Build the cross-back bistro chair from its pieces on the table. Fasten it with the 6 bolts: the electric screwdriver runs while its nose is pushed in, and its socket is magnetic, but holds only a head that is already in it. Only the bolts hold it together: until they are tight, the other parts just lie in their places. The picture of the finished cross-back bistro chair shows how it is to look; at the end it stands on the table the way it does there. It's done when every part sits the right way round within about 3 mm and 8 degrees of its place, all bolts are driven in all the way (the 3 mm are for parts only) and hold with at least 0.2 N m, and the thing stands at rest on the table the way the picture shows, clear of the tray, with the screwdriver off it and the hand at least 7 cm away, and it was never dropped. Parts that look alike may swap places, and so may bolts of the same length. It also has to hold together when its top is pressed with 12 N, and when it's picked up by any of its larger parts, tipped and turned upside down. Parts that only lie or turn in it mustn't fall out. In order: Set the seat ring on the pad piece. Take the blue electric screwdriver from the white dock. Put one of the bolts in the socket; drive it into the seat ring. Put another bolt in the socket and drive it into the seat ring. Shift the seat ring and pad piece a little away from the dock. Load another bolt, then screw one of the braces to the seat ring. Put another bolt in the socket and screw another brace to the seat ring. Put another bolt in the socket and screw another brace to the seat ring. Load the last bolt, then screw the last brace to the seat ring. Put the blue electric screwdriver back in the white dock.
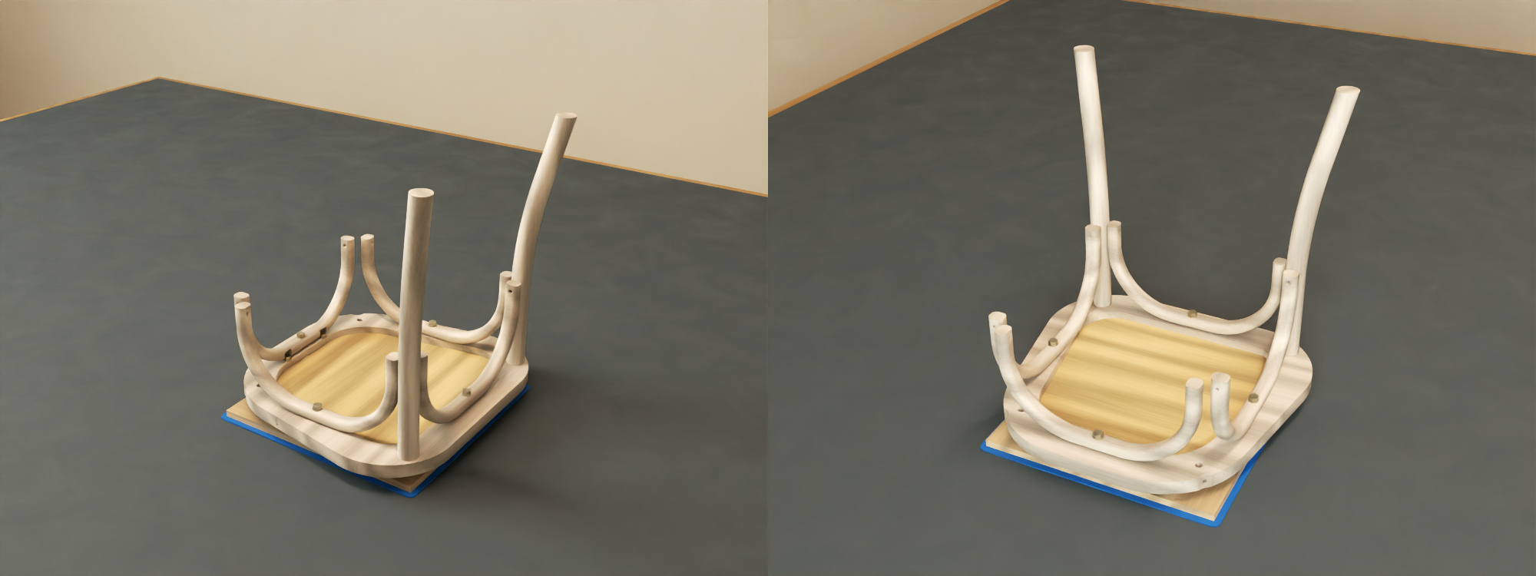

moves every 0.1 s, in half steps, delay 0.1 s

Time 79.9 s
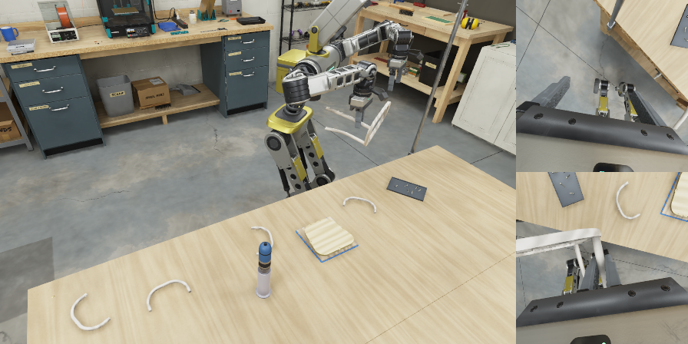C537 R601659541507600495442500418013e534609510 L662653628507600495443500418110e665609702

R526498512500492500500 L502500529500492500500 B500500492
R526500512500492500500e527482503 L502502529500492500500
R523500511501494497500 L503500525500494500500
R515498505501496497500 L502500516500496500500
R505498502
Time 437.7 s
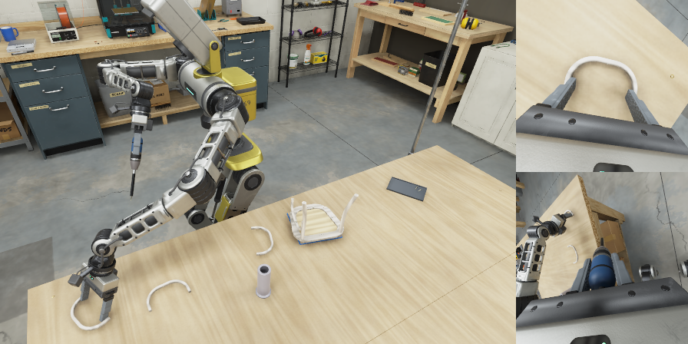C537 R397663492490582444464550579035e355623577 L386724385473590466421500562090e461645429

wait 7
L503500501
L502492499
L500478500
L498454501506500498500
L500434504511500494500
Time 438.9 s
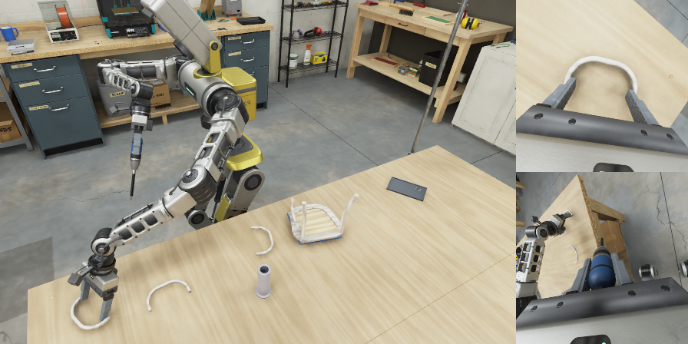C537 R397663492490582444464550579035e355623577 L386722385474590466421500562090e462644429

L500418506515500488500
L503414508518500485500
L503412508516500486500
L504414505515500488500e483458500
L503430501510500492500
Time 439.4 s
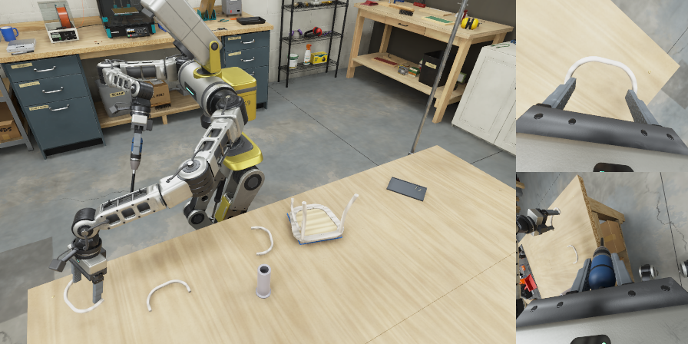C537 R397663492490582444464550579035e355623577 L387701386483596478421500561090e461635427

L502454499
L502478499501500497500
hold
hold
hold
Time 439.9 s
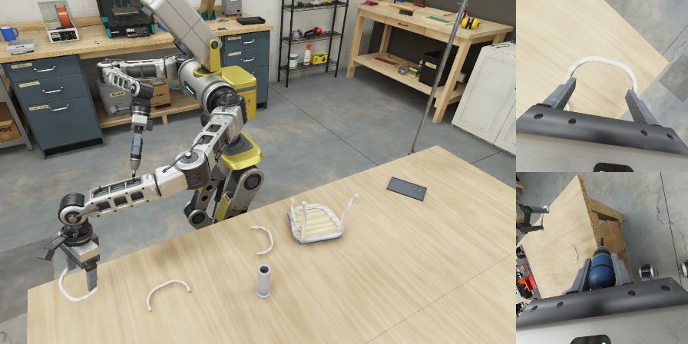C537 R397663492490582444464550579035e355623577 L387690386486598483421500562090e460630427

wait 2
B495500500
B484500500
B469500500
B456500500
B446500500
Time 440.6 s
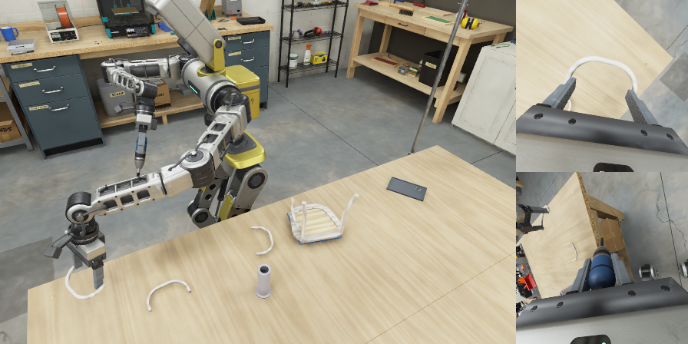C537 R403663495490582444464550579035e360623580 L393691389487598483421500562090e465630430

B441500500
B440500500
L500498500 B443500500
B451500500
B461500500
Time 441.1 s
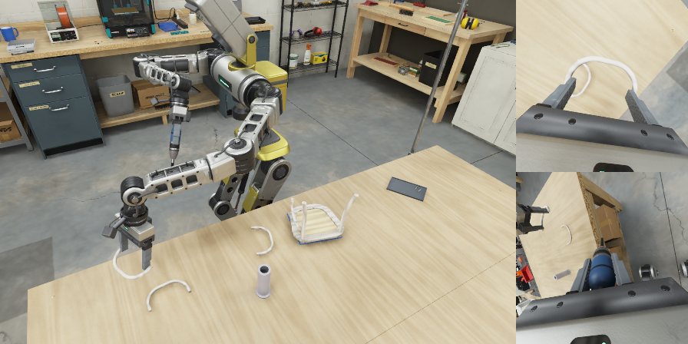C537 R430662510490582443464550579035e387623595 L420690405486598483421500562090e492630445

B475500500
B489500500
L499502498 B499500503
R500500496500498500500 L507504495 B502500509
R507498491500496500500 L522500490500496500500 B501500516
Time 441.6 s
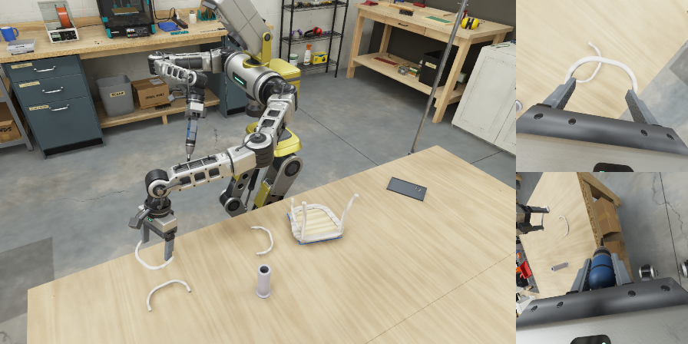C537 R441663516490582443464550579035e398622601 L431690410486597482421500561090e503630451

R515498488500494500500 L533498486500494500500 B499500523
R516498486500494500500 L537500484500494500500 B499500530
R514498486498494501500 L538502486500494500500 B499500536
R514498486498494501500 L538500486500494500500 B500500543
R515498488500494500500 L536500489500494500500 B500500549
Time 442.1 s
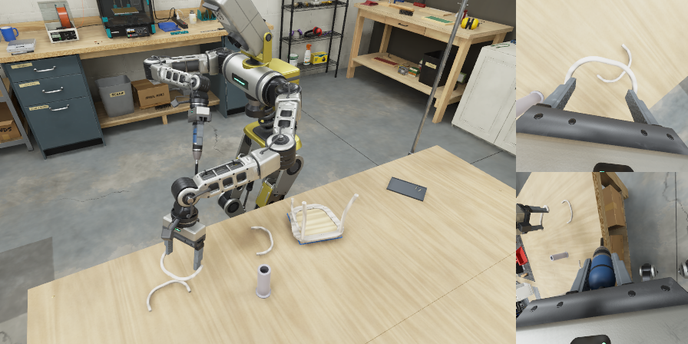C537 R449663507498582443453550573035e397623587 L455690401489597481413500550090e521630450

R516498490500494500500 L535500491500494500500 B500500554
R514498491 L534500494500494500500 B500500559
R514498493500496500500 L533500496 B500500564
R513498495500494500500 L531500497500496500500 B500500569
R513498495 L527500499501496502500 B500500573
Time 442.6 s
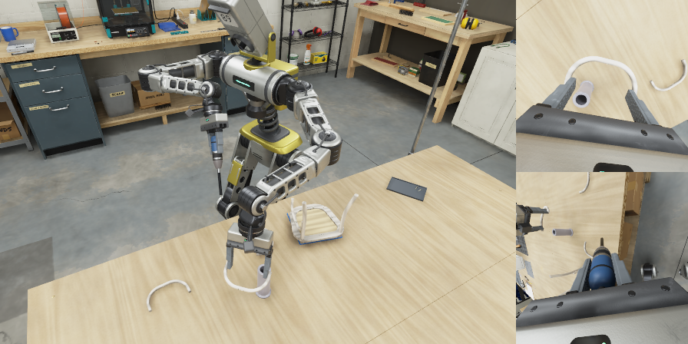C537 R470663494513582444436550559035e400623560 L502690393494597478403500526090e555629457

R511498496497496499500 L526500501500496500500 B500500576
R512498498 L522500502500496500500 B500500579
R508498499500496500500 L520498503 B500500581
R508498499 L514498503500498500500 B500500583
R506496500 L512500504 B500500584
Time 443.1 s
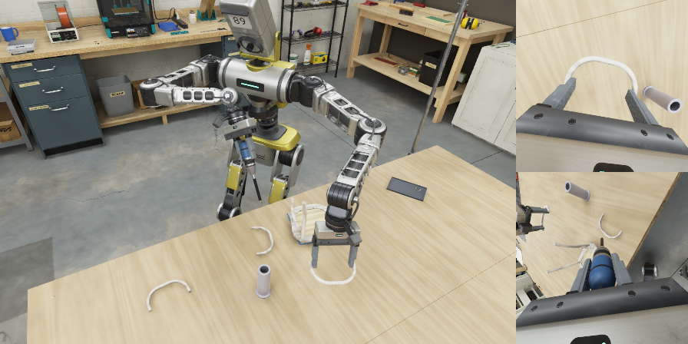C537 R498663486530582451420550534035e411623528 L561690401501597477400500493090e592629478

R504498500 L510500505500498500500 B500500585
R503498501 B500500585
R501498502500498500500 B500500584
B500500583
R497498499 L497500497 B500500581
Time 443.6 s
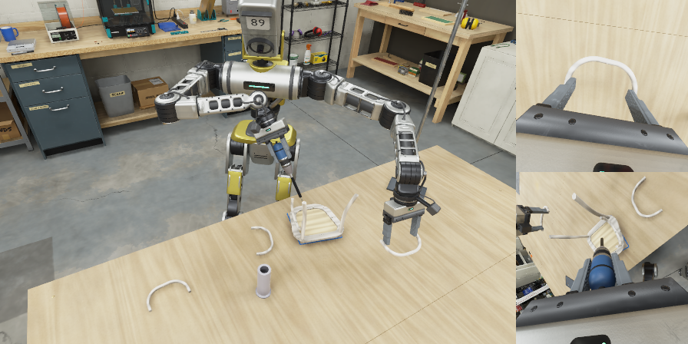C537 R528663488544582464413550507035e432623500 L616690428508597479408500461090e620629511

R496498500499502498500 L494500496 B500500579
R493498498 L491500493502502499500 B500500576
R493498498500502500500 L490498491 B500500572
R492498496500504500500 L489498487500502500500 B500500568
R490498495 L487500483498504501500 B500500565
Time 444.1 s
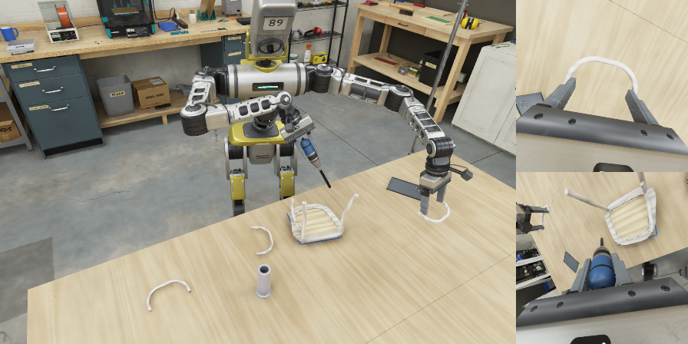C537 R552663497553582478415550482035e456623481 L653690464514598483422500437090e633629544

R490498495500504500500 L484500480500504500500 B500500560
R489498493500504500500 L484500480500504500500 B500500554
R488498491499504498500 L485498476500504500500 B500500548
R486498490499504498500 L483500472500506500500 B500500543
R486498490500506500500 L483500470500506500500 B500500537
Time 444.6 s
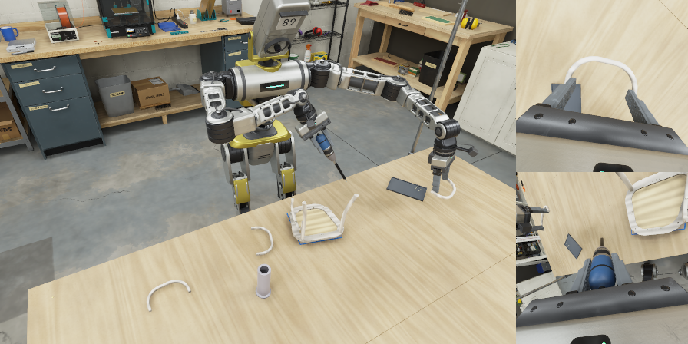C537 R566663507556582488420550467035e476624472 L671690492516598485435499424090e636630567

R485498488500506500500e489492498 L485500469500504500500 B500500530
R485498488500506500500 L483498466500506500500 B500500523
R484498487500506500500 L482498464500506500500 B500500516
R484498487500506500500 L482500464500506500500 B500500509
R484498487499506498500 L482500464499506498500e491494469
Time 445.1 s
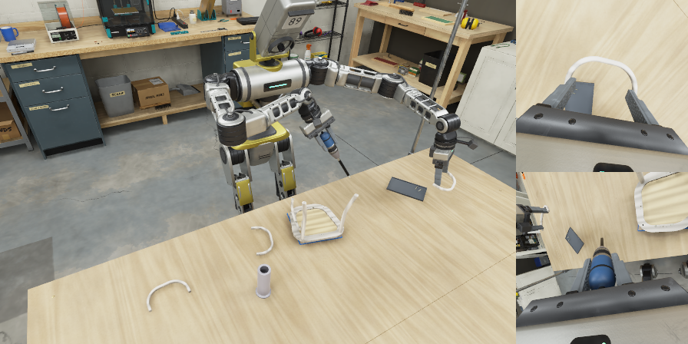C537 R569663510556582490421550463035e483623468 L675690500517598486439499421090e635630573

R485498488499506498500 L484500468499506498500
R489498493500504500500 L487500477500504500500
R495500498 L494502489
R499498498 L499498496
R497498499 L497498497
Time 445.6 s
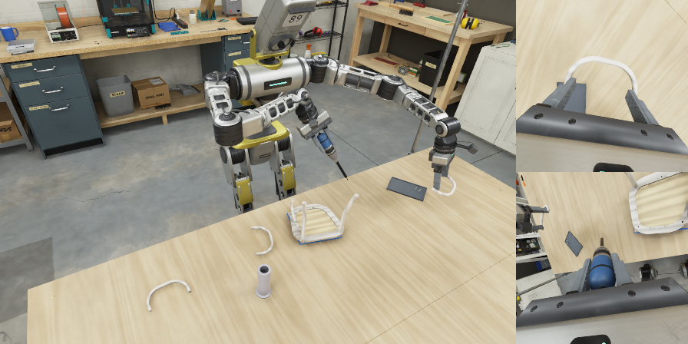C537 R567663507556582488420550466035e481622467 L672690494517598486436500423090e633630568

hold
hold
hold
R500498500
hold
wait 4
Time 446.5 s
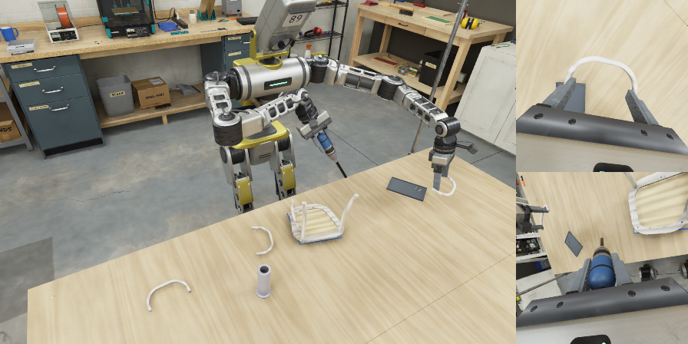C537 R566663507556582488420550466035e480622467 L672690494517598485436499423090e633630567

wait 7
R498496501 L497500499
R494486500 L486502497
R486474497499500503500 L471504496
R478468470501496519500 L446506492498496507500
R475466437504490539500 L421508487498490518500
